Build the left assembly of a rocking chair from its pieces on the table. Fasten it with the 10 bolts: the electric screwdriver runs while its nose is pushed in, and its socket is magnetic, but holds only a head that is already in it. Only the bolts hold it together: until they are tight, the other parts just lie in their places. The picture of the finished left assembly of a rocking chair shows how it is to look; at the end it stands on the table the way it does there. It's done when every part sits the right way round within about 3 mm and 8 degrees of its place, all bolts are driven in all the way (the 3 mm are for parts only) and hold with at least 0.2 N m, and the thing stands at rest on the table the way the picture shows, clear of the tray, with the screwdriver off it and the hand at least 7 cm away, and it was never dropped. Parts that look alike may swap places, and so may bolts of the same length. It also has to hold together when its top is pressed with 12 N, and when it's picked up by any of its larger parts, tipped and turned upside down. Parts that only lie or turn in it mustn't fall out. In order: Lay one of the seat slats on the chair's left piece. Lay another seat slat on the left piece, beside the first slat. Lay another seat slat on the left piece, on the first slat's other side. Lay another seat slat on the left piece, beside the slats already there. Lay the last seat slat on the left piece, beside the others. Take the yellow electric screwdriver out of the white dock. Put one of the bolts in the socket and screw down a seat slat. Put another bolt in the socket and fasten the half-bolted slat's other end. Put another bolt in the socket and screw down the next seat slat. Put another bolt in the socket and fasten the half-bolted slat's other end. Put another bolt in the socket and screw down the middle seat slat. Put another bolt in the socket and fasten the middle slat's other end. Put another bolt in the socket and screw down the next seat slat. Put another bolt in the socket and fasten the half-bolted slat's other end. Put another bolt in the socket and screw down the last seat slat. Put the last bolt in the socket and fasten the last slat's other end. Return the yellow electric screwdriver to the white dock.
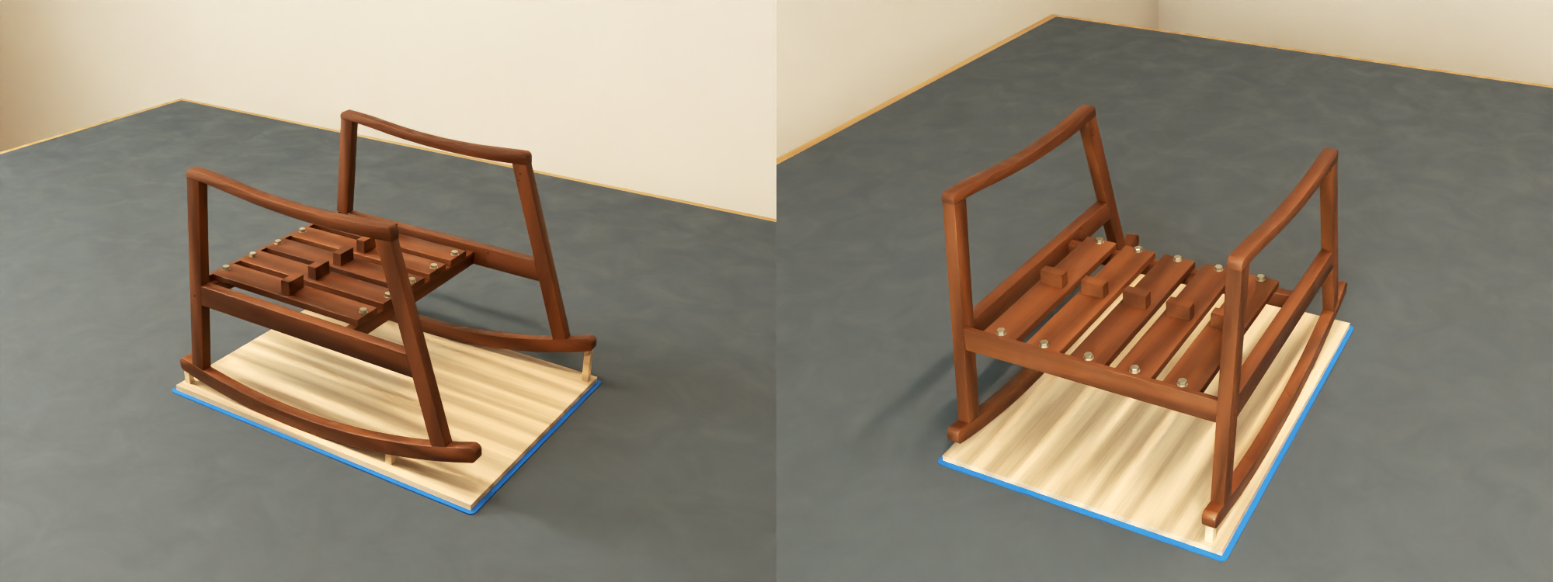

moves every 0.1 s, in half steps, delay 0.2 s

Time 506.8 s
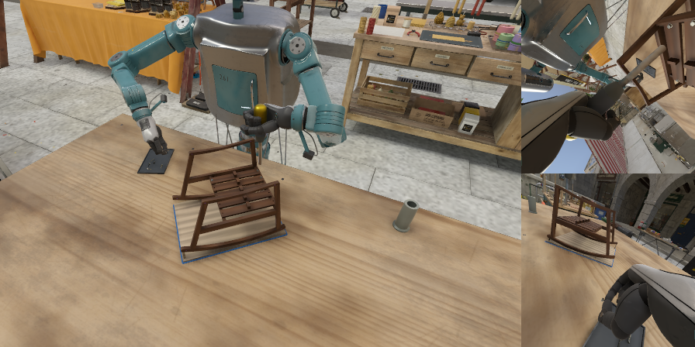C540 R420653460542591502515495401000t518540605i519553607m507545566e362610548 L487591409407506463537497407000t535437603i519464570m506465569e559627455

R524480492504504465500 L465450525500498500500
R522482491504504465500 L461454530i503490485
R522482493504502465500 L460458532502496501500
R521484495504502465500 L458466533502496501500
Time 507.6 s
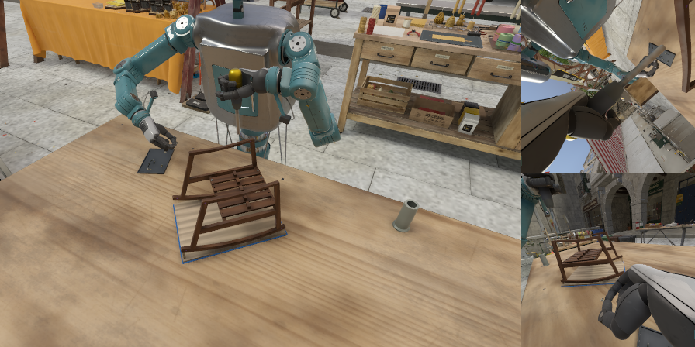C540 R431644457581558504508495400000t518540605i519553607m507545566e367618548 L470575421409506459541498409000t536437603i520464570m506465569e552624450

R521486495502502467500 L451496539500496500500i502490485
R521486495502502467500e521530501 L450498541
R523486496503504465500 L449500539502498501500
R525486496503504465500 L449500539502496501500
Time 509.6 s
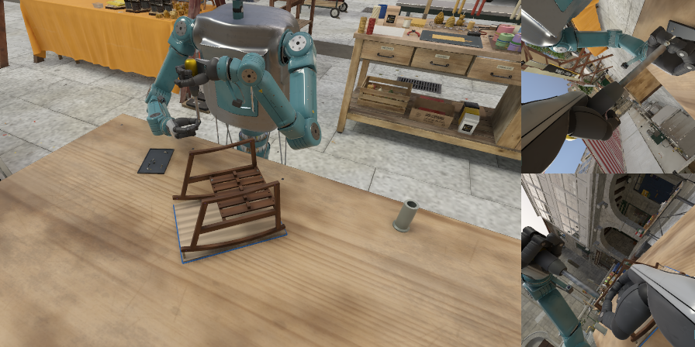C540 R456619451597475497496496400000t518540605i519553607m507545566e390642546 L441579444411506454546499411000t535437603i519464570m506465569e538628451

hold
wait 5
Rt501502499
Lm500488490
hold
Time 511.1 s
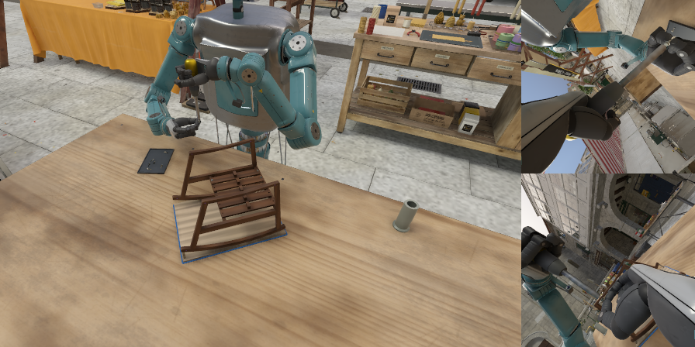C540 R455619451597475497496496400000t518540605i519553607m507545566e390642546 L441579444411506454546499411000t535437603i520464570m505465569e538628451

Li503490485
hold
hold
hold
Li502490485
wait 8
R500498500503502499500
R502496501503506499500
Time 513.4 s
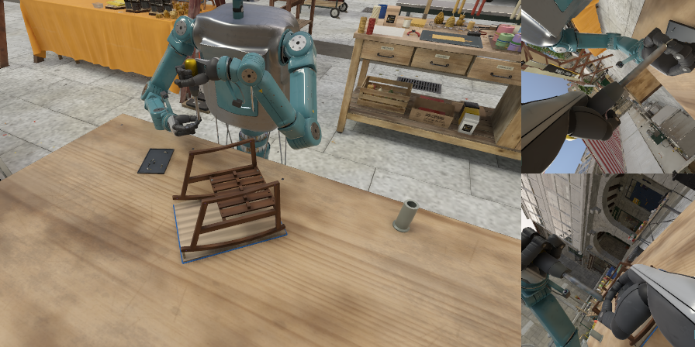C540 R456618451596476487487501401000t518540605i519553607m507545566e386640548 L441579444411506454546499411000t535437603i519464570m505465569e538628451

R498498499500504500500
R501498498500504500500 Li502490485
R503498499500506500500
Lm501488489
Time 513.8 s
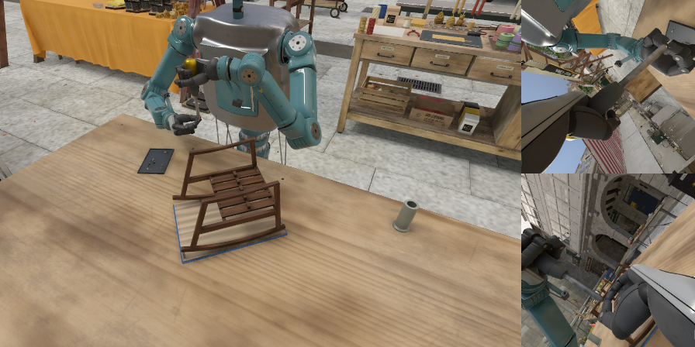C540 R455617451596476484483500401000t518540605i519553607m507545566e386640548 L441579444411506454546499411000t535437603i519464570m505465569e538628451

R501498503500504500500
R501500503500504500500
R501500503500506500500
R499500502500506500500
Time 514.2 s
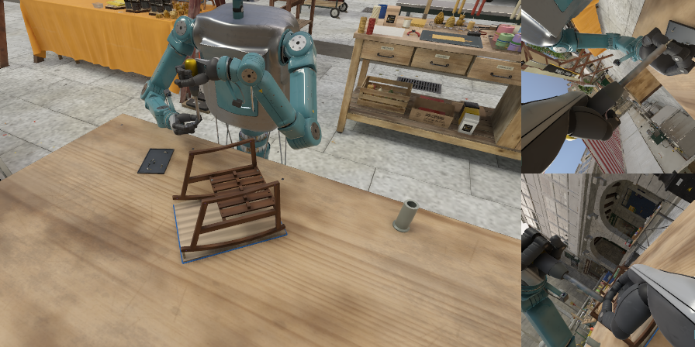C540 R456617451595476481480500402000t518540605i519553607m507545566e386640549 L441579444411506454546499411000t535437603i520464570m506465569e538628451

R497498501500504500500
R498498499500504500500 Li502490485
R498498499500504500500 Lm500488489
R501498498500504500500
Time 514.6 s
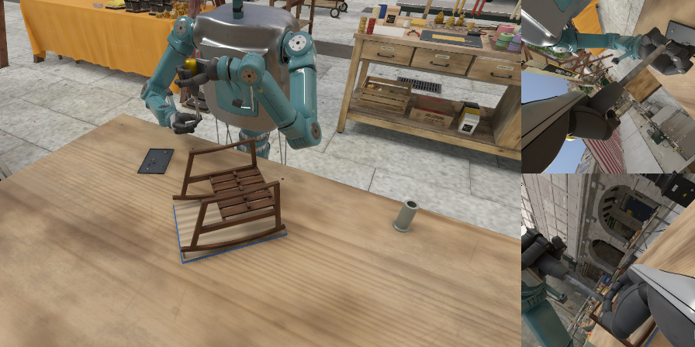C540 R455617451594476477476500403000t518540606i519553607m507545566e386640550 L441579444411506454546499411000t535437603i520464570m506465569e538628451

R503500499500506500500
R502500501500506500500
R499500502500504500500
R499498502500504500500
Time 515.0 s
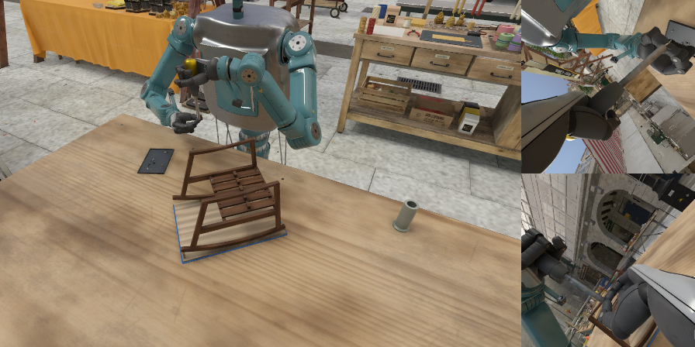C540 R456617451593476473473500404000t518540606i519553607m507545566e385640550 L441579444411506454546498411000t535437603i520464570m506465569e538628451

R500500500
R500504500
R500510500
R500514500
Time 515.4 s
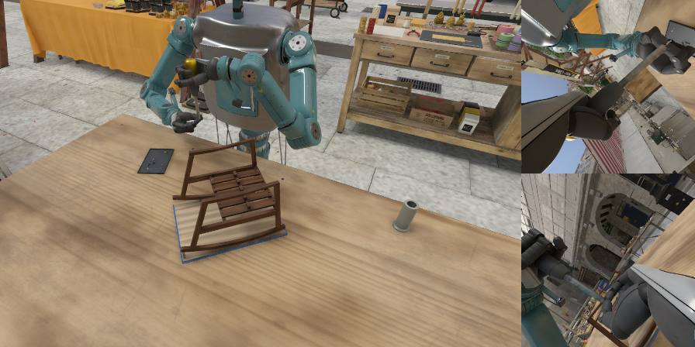C540 R455617451593476472471500404000t518540606i519553607m507545566e385640550 L441579444411506454546499411000t535437603i520464570m506465569e538628451

R500514500
R500512500
R502508501i500498499
R501506498 Lm500488489
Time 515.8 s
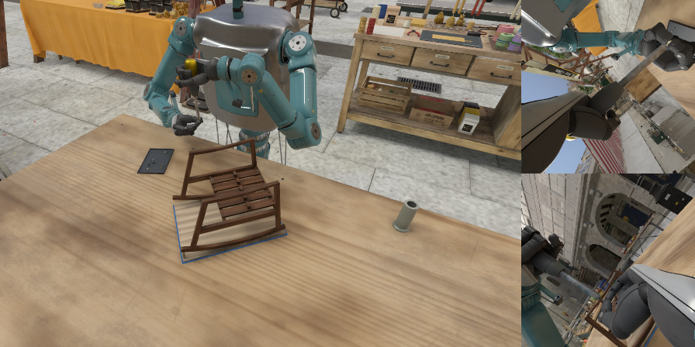C540 R455620451593476472471500404000t518541605i519552607m507545566e388642552 L441579444411505454546499411000t535437603i520464570m506465569e538628451

R500504500
hold
R500500500
hold
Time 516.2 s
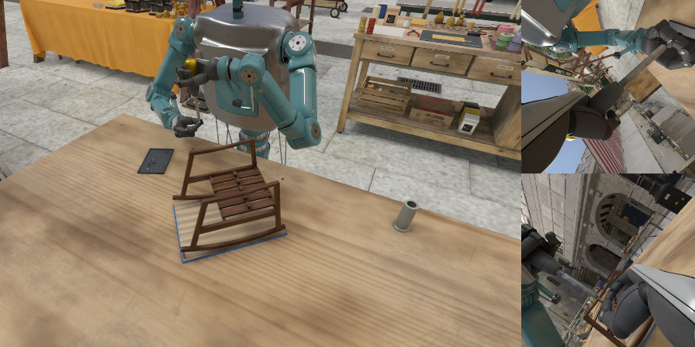C540 R456621451593476472471500404000t518541605i519552607m507545566e389643552 L441579444411506454546499411000t535437603i520464570m505465569e538628451

hold
R500498500
hold
hold
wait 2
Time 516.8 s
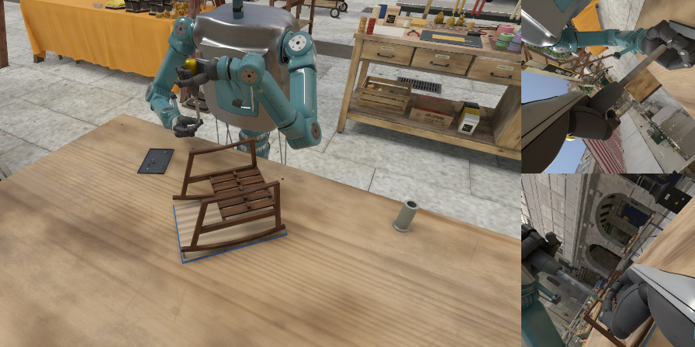C540 R456621451593476472471500404000t518541605i519552607m507545566e389643552 L441579444411506454546499411000t535437603i520464570m505465569e538628451

hold
hold
hold
hold
hold
Li503490485
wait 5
Li502490485
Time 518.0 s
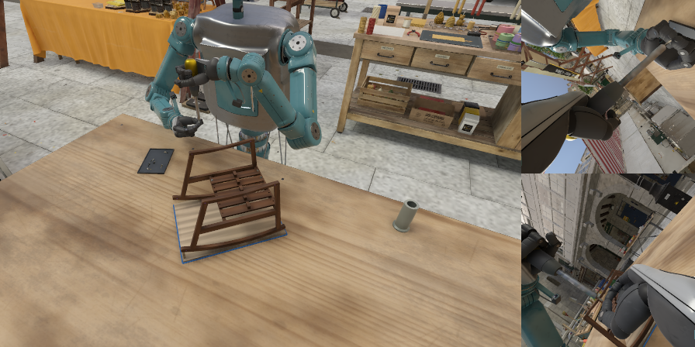C540 R456621451593476472471500404000t518541605i519552607m507545566e389643552 L441579444411506454546499411000t536437603i520464570m506465569e538628451

hold
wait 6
Li501489485
hold
hold
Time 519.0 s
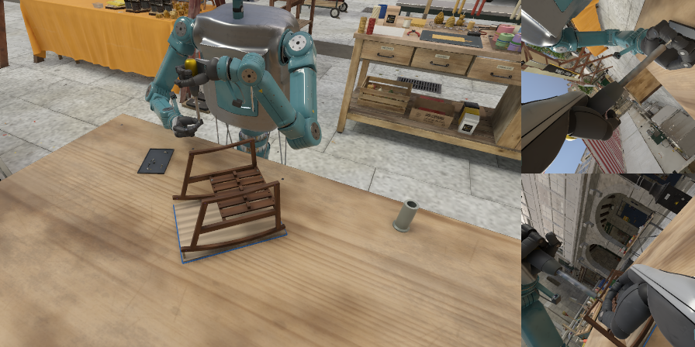C540 R456621451593476472471500404000t518541605i519552607m507545566e389643552 L441579444411506454546499411000t536437603i520464570m506465569e538628451

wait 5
Li502490485
hold
hold
hold
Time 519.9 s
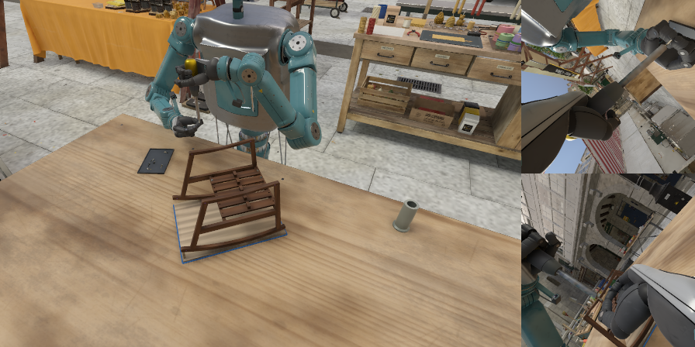C540 R456621451593476472471500404000t518541605i519552607m507545566e389643552 L441579444411506454546499411000t535437603i519464570m505465569e538628451

hold
hold
Li503490485
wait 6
Li502489485
hold
hold
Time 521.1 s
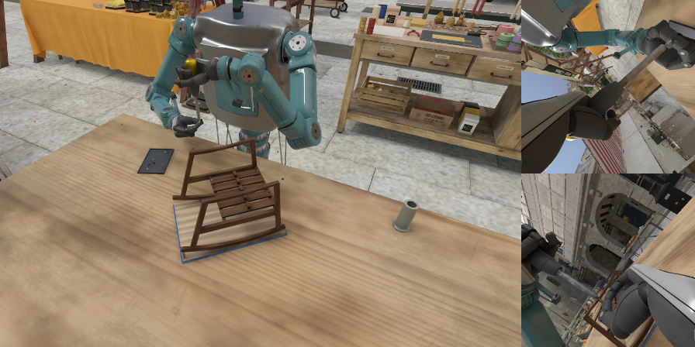C540 R456621451593476472471500404000t518541605i519552607m507545566e389643552 L441579444411506454546499411000t536437603i520464570m506465569e538628451

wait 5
R497502501 L500498500
R486510503500494504500 L501490496
R470520506502486511500 L504480489i501489485
R453528506504468529500t500501500i500499500m499499501 L508474473500498500500
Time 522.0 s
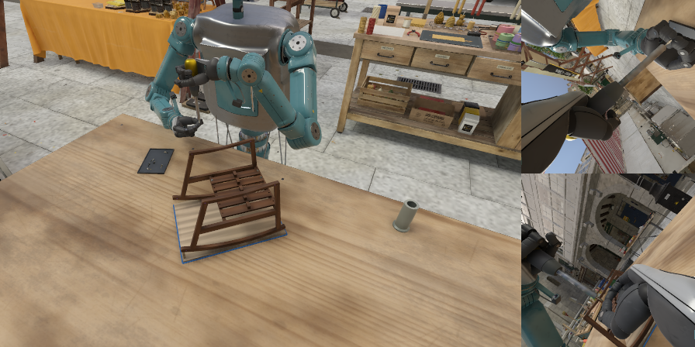C540 R455621451593477472472500404000t518541605i519552607m507545566e389643553 L441579444411506454546499411000t536437603i520464570m506465569e537627451

R444530502504450546500t500499501i500502501m499501503 L513472458500496500500
R447526499501436556500t499497501i499504501m500499506 L520472441501492498500
R458520497493430559500m500500505 L524472430501488498500
R467514498484430560500t500497500i500503500m500501503 L525478426500484500500
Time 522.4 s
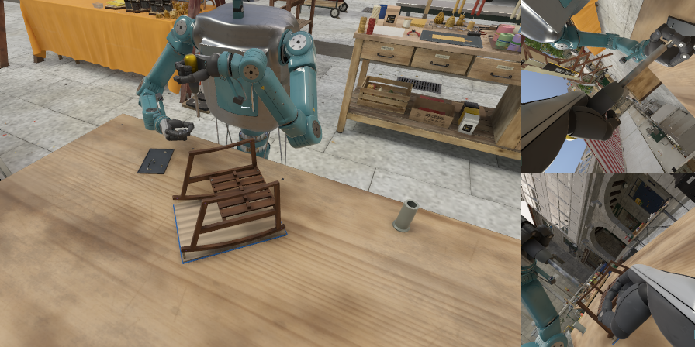C540 R446628453600501498498499400000t518540606i519553607m506544568e378631544 L443573437412505452548499412000t535437603i519464570m505465569e538623447

R470510500478430560500t500498500i500502500m500500502e504418391 L528486425500482500500i502489485
R473510503471428555500m500500502 L528494425500482500500
R477510504463428553500 L530500426500482500500
R481514506457430546500m500500502 L527516427502484501500
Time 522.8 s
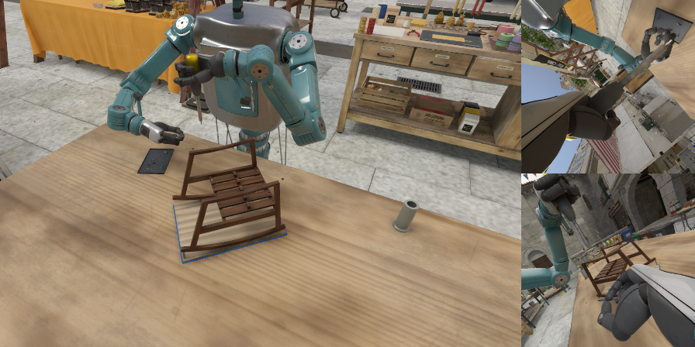C540 R438632454579544542548497413000t517537606i519557608m506544572e378615522 L449570421418505443557498418000t535437603i519464570m505465569e541619445

R480514508451430539500t500499500i499501500 L527528429500486500500
R476516512447428534500 L522542436501490498500
R471520515443428526500t500499500i500501500e502470484 L520554441501494498500i503489486
R461528518442430517500 L517560449
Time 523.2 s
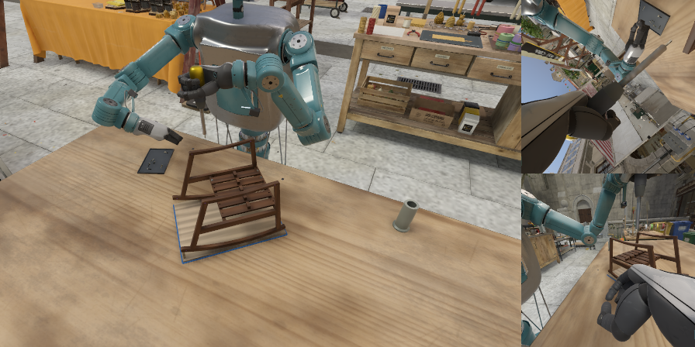C540 R431637456535578552586495450000t517536606i518558608m506544574e384606510 L455574405425505434566499425000t535437603i519464570m505465569e545620446

R447538521443434509500 L516564452
R434550522458452504500 L512564462m500489488
R424558521477474500500 L510564467
R425558517492488499500 L508556479i502490485
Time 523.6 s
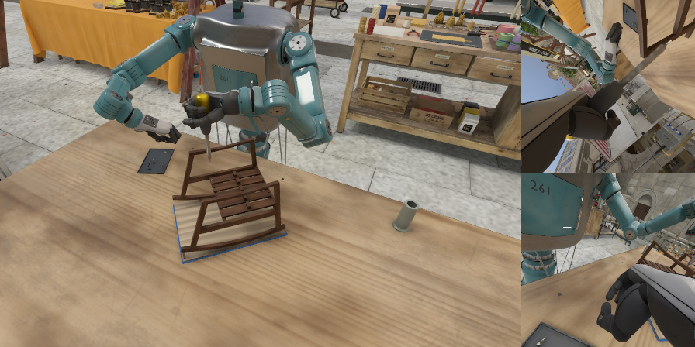C540 R421644459505597524600495498000t517536606i519558608m506544575e380605514 L458587394426505433567499426000t536437603i520464570m506465569e546625449

R437556515497496501500 L503546491
R460546511 L501534498m500488489
R479536505 L499522502
R491524501 L499514502
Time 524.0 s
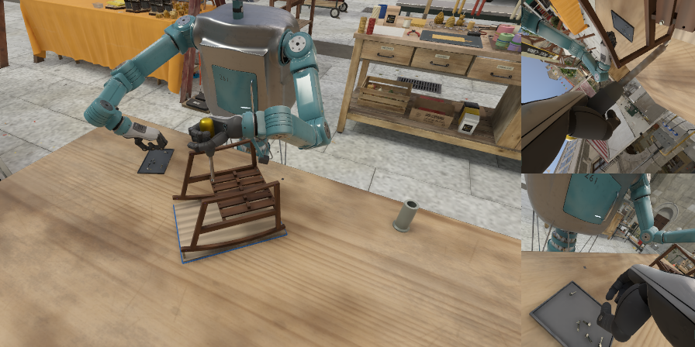C540 R406656462504598518600495507000t517536606i519558608m506544575e378609518 L459598390426505433567498426000t536437603i520464570m505465569e546629453

R499514502500500500500 L500508500
R502506501
hold
hold
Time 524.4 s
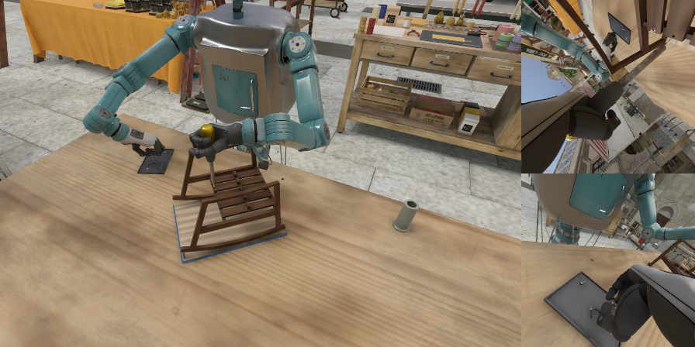C540 R405661463504598518600495507000t517536606i519558608m506544575e378610518 L459601390426505433567498426000t536437603i520464570m505465569e546630453

hold
hold
hold
hold
hold
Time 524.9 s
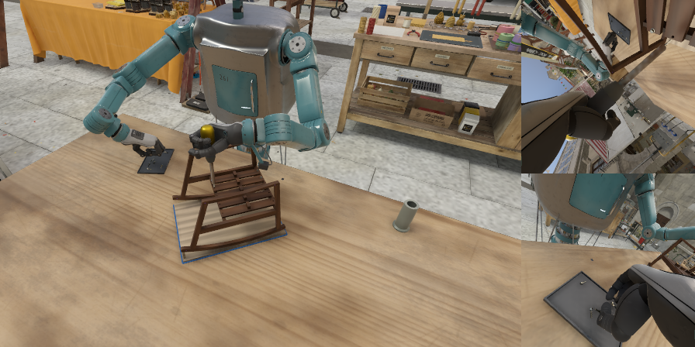C540 R405661462504598518600495507000t517536606i519558608m506544575e378610518 L459601390426505433567498426000t536437603i520464570m505465569e546630453

hold
hold
Li501489485
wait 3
Lm500488490
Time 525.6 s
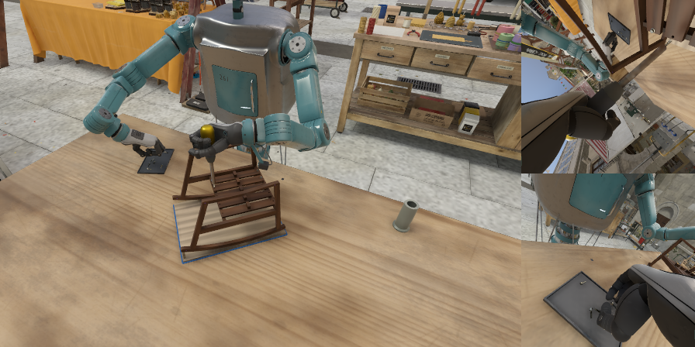C540 R405661462504598518600495507000t517536606i519558608m506544575e378610518 L459601390426505433567498426000t535437603i519464570m505465569e546630453

hold
hold
Li502490485
hold
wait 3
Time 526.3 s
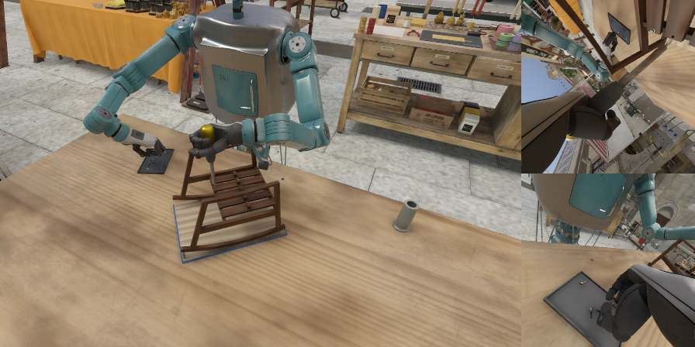C540 R405661462504598518600495507000t517536606i519558608m506544575e378610518 L459601390426505433567498426000t535437603i519464570m505465569e546630453

hold
Li503490485
hold
Lm501488489
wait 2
Lm500488489
hold
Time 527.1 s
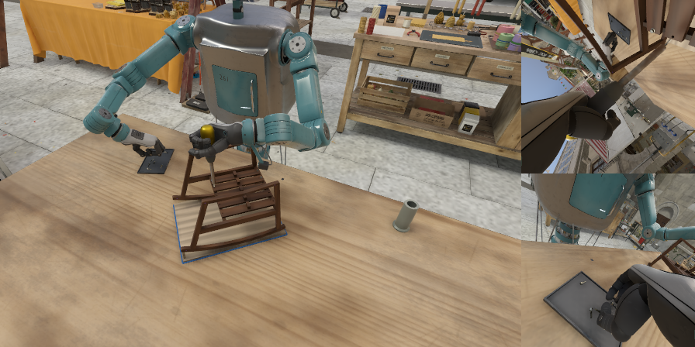C540 R405661462504598518600495507000t517536606i519558608m506544575e378610518 L459601390426505433567498426000t536437603i520464570m506465569e546630453

hold
Li502490485
hold
L499500502
L499502502
L499504502
L499504502
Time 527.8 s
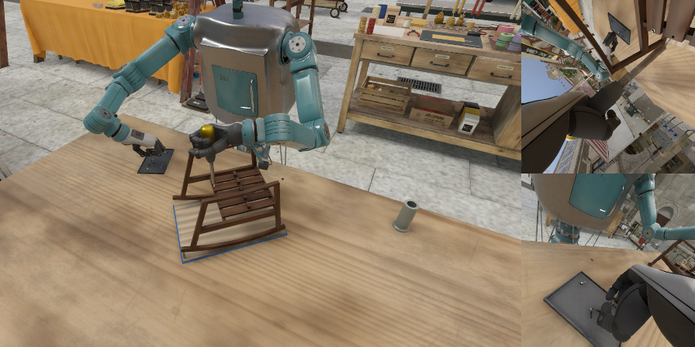C540 R405661462504598518600495507000t517536606i519558608m506544575e378610518 L459601390426505433567498426000t536437603i520464570m506465569e546630454

hold
L500502500i501490485
L502502501
L502502501
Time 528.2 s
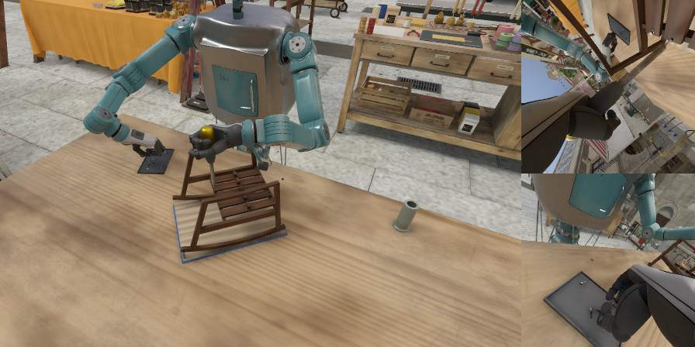C540 R405661462504598518600495507000t517536606i519558608m506544575e378610518 L459602391426505433567498426000t536437603i520464570m506465569e546630454

L500502500m500488489
hold
L499504502
L500506500
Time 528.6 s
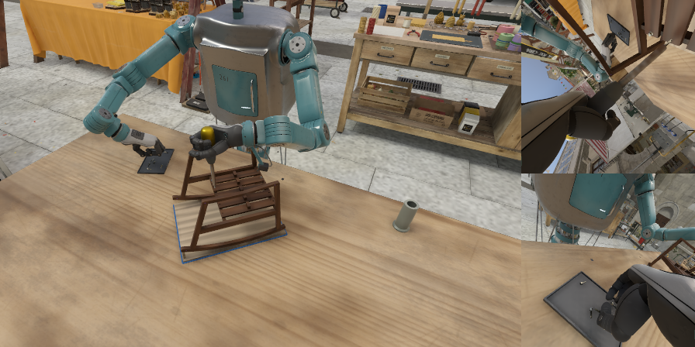C540 R405661462504598518600495507000t517536606i519558608m506544575e378610518 L459603391426505433567499426000t535437603i519464570m505465569e547631454

L500500500
hold
Li502490485
hold
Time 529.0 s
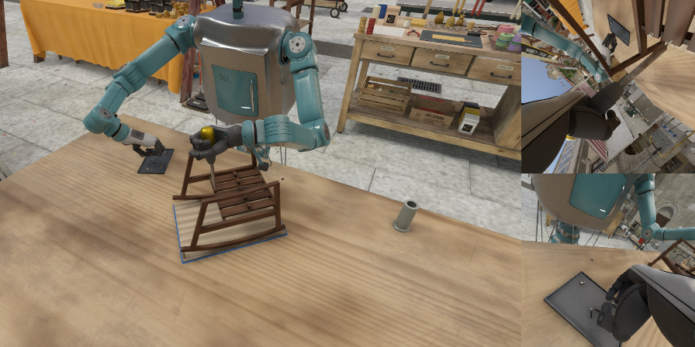C540 R405661462504598518600495506000t517536606i519558608m506544575e378610518 L459603391426506433567498426000t535437603i519464570m505465569e547631454

hold
hold
hold
Li503490485
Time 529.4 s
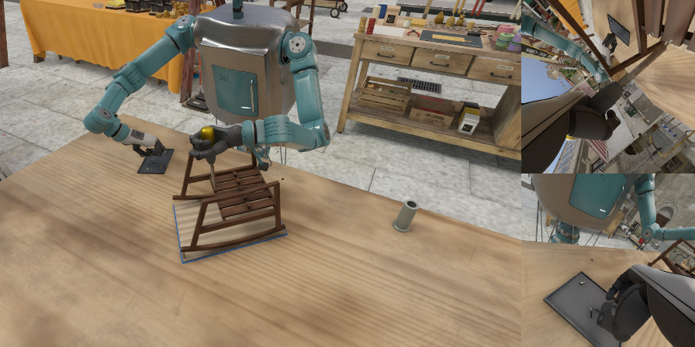C540 R405661462504598518600495507000t517536606i519558608m506544575e378610518 L459603391426505433567498426000t535437603i519464570m505465569e547631454

hold
hold
hold
hold
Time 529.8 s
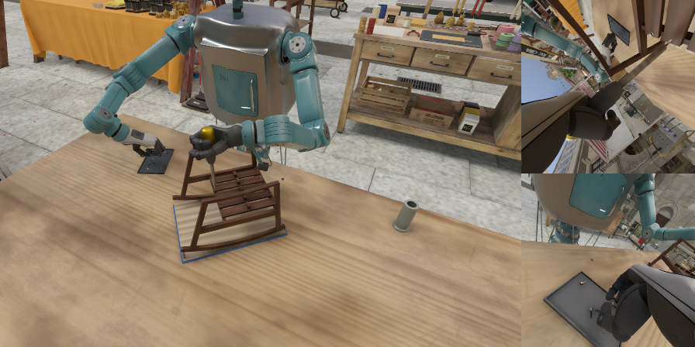C540 R405661462504598518600495507000t517536606i519558608m506544575e378610518 L459603391426505433567498426000t536437603i520464570m505465569e547631454

hold
hold
L500498500
L500496500
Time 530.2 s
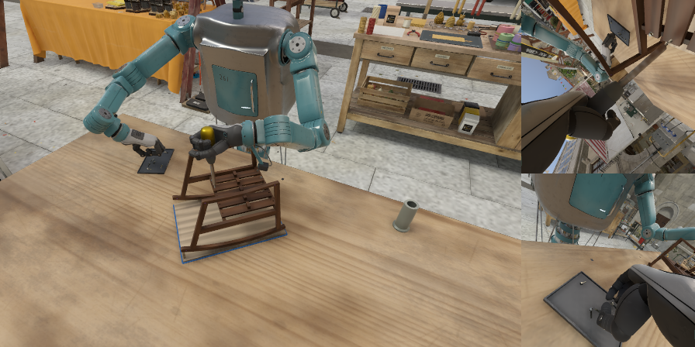C540 R405661462504598518600495507000t517536606i519558608m506544575e378610518 L459603391426506433567498426000t536437603i520464570m505465569e547631454

hold
Li502489485
hold
hold
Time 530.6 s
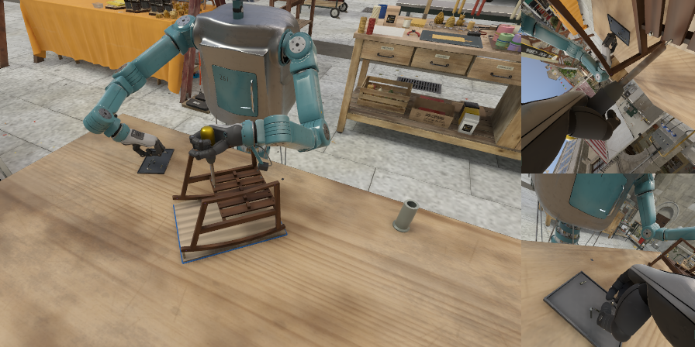C540 R405661462504598518600495507000t517536606i519558608m506544575e378610518 L459602391426505433567498426000t536437603i520464570m505465569e547631454

L500500500
L500502500
hold
L500502500
L500502500
L500504500
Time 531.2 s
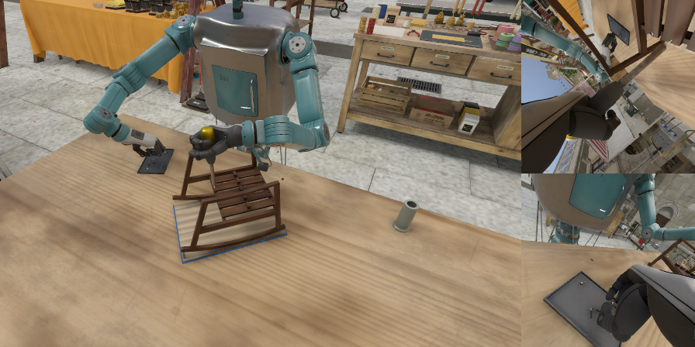C540 R405661462504598518600495507000t517536606i519558608m506544575e378610518 L459603391426505433567498426000t536437603i520464570m505465569e547631454

L500504500
Li501489485
L499502502
L497502501
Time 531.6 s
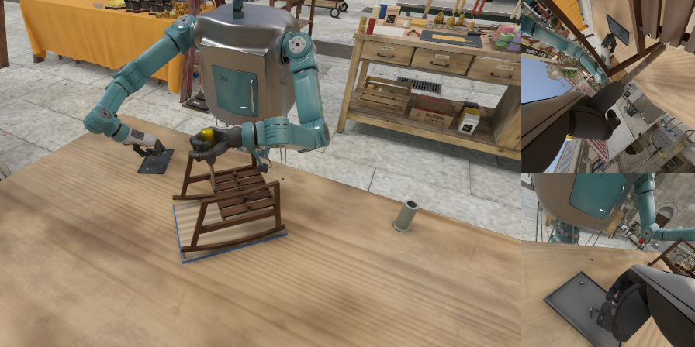C540 R405661462504598518600495507000t517536606i519558608m506544575e378610518 L459604391426505433567498426000t536437603i520464570m505465569e547631455

L498502499
L500502500
L500502500
L500502500i502490485
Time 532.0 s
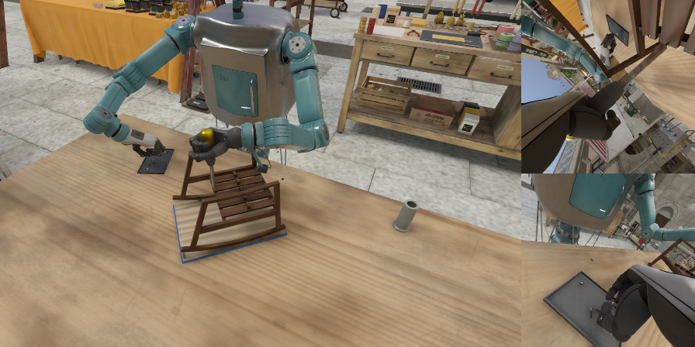C540 R405661462504598518600495507000t517536606i519558608m506544575e378610518 L459604391426505433567499426000t535437603i519464570m505465569e546631455

L500502500
hold
hold
hold
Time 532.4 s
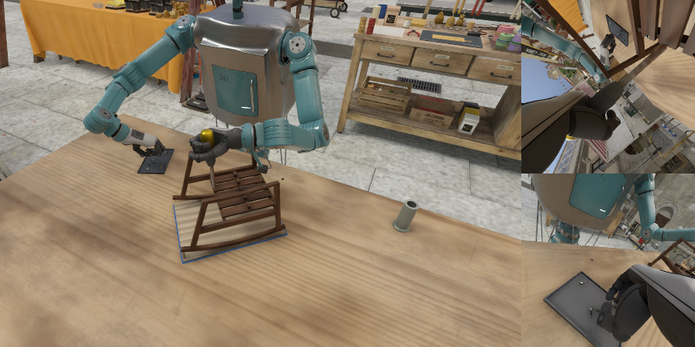C540 R405661462504598518600495507000t517536606i519558608m506544575e378610518 L459605391426505433567499426000t535437603i519464570m505465569e546631455

Li503490486
hold
hold
hold
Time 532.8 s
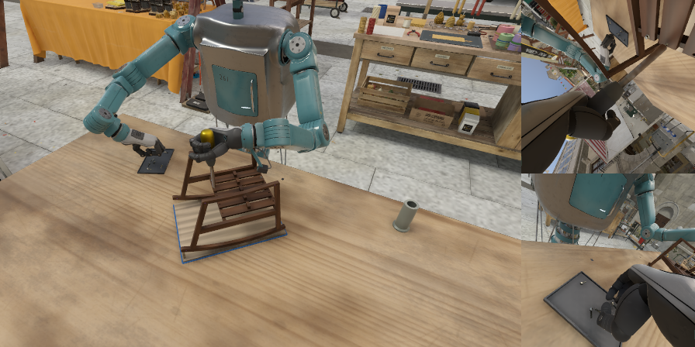C540 R405661462504598518600495507000t517536606i519558608m506544575e378610518 L459605391426505433567498426000t536437603i520464570m505465569e546631455

hold
hold
hold
L500502500
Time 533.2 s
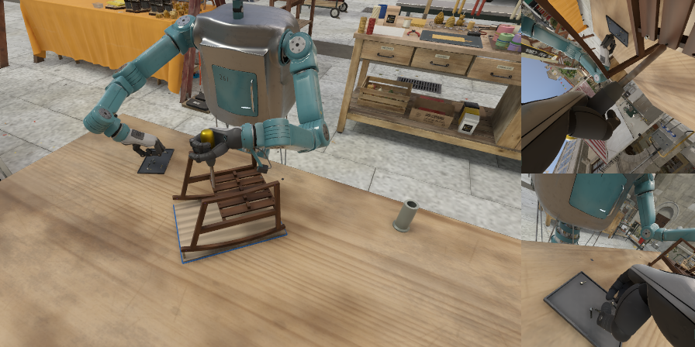C540 R405661462504598518600495507000t517536606i519558608m506544575e378610518 L459605391426506433567498426000t536437603i520464570m505465569e546631455

L500504500
L500506500i502490485m500489488
L500508500
hold
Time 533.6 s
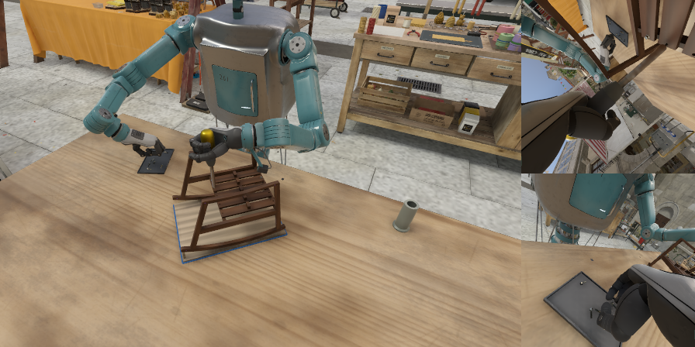C540 R405661462504598518600495507000t517536606i519558608m506544575e378610518 L459605391426506433567498426000t536437603i520464570m505465569e546631455

hold
L500508500
hold
hold
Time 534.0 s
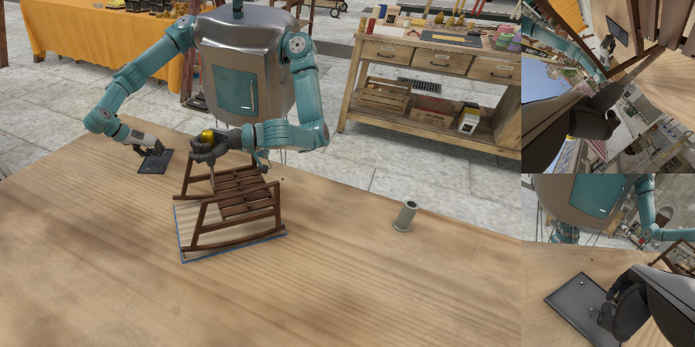C540 R405661462504598518600495507000t517536606i519558608m506544575e378610518 L459605391426506433567498426000t536437603i520464570m505465569e547631455

Lm501488489
L500508500
hold
hold
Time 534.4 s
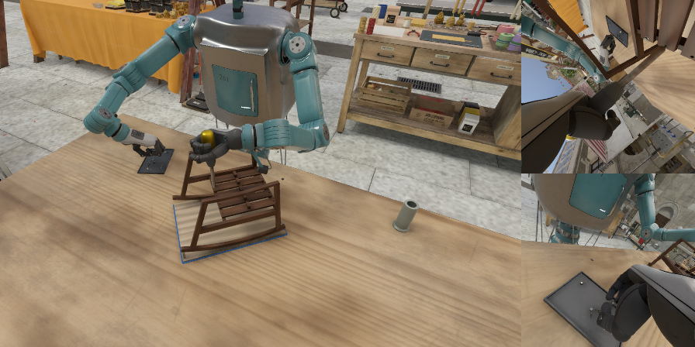C540 R405661462504598518600495507000t517536606i519558608m506544575e378610518 L459605391426506433567498426000t536437603i520464570m506465569e547632455

hold
hold
Le491510507
R500502500 Li502489486
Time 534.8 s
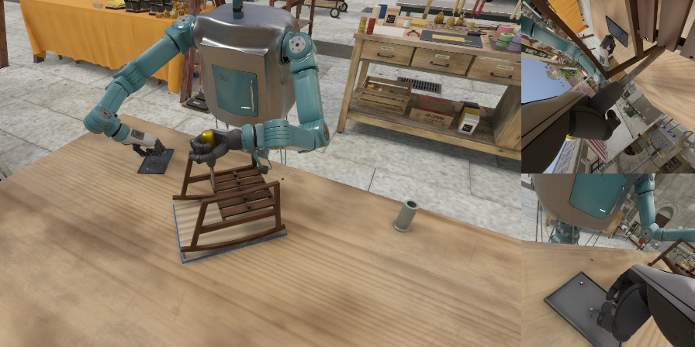C540 R405661462504598518600495507000t517536606i519558608m506544575e378610518 L459606391426506433567498426000t536437603i520464570m506465569e547632455

R500506500499500502500 L499508502
R500508500 L499508502m500488490
R498510499501500503500
R498510499500502504500
